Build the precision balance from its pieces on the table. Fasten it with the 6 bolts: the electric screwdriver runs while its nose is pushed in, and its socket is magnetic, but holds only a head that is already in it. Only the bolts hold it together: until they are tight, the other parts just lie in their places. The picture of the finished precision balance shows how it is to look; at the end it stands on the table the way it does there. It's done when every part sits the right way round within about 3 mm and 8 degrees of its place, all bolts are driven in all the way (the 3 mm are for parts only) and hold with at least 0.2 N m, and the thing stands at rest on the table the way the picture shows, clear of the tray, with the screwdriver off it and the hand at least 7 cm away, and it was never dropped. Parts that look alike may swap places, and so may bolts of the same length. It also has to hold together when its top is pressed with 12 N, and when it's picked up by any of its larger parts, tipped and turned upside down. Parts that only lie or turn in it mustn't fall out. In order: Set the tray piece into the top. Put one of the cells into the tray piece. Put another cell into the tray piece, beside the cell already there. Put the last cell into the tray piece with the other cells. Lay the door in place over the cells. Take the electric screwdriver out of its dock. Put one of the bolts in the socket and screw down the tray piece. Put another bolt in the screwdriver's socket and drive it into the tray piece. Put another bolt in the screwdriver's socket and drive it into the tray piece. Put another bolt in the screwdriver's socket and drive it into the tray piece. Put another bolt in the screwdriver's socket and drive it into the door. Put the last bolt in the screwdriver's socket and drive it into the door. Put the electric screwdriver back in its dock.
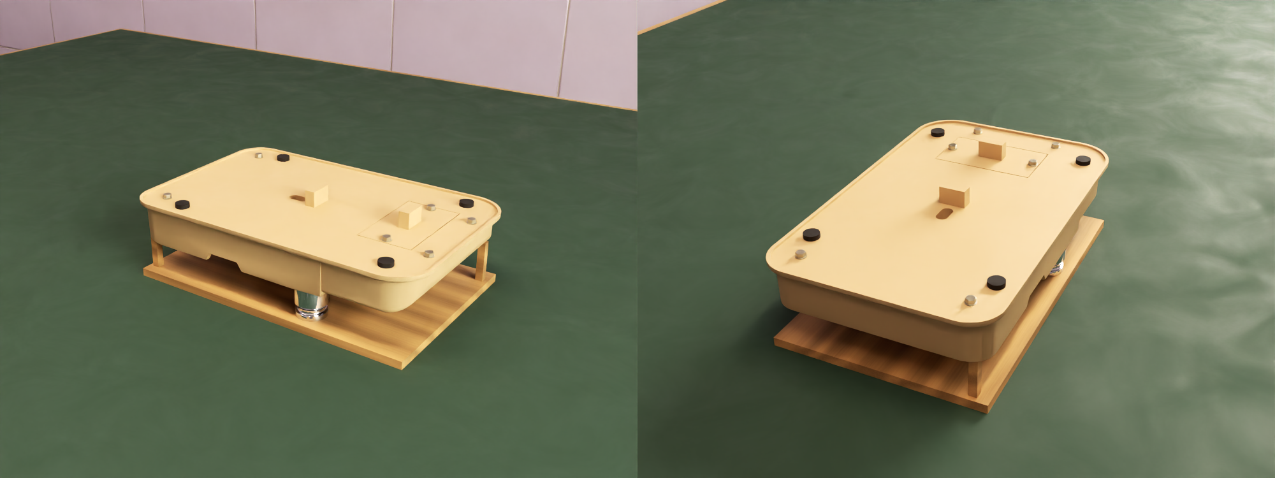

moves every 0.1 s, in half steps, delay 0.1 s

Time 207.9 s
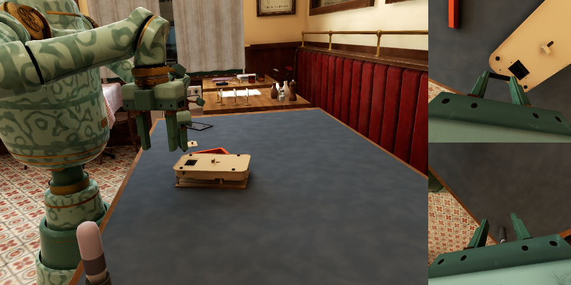C518 R470553407500600499595500470048e408510372 L468591516500600501531501405044e433550578

L522504465498560500500e506500460
L519508471500548498500
L515512477500538498500
L513514481498528498500
L508508490498514500500
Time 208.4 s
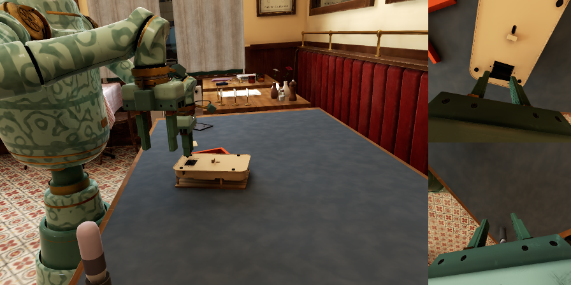C518 R470553407500600499595500470048e408510372 L473592508500600501487501401044e435549568

L502502496
hold
hold
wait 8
L500502500
L500506500
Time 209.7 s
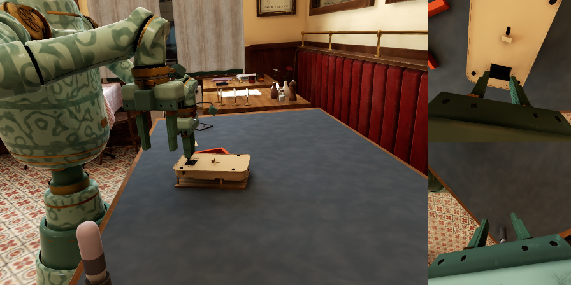C518 R470553407500600499595500470048e408510372 L474594507500600500481500402044e435549567

L498508500
L498510500
L498510500502500498500
L500510498
L500512498
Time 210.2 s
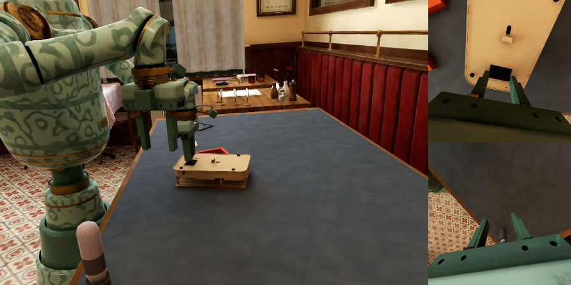C518 R470553407500600499595500470048e408510372 L474596506500600501481501402044e435550566

L500512500
L500510502
L502508502
L500508500
L500506498
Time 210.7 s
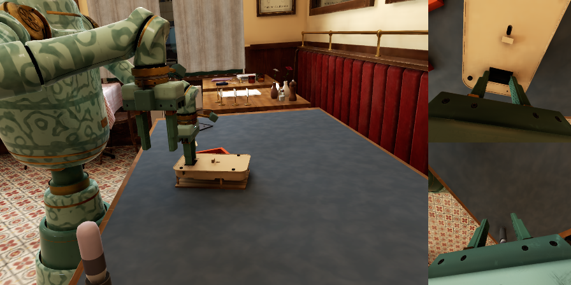C518 R470553407500600499595500470048e408510372 L474599506500600501481501402044e434551566

L500504498
L500502500
L498504502
L498504502
L500500500
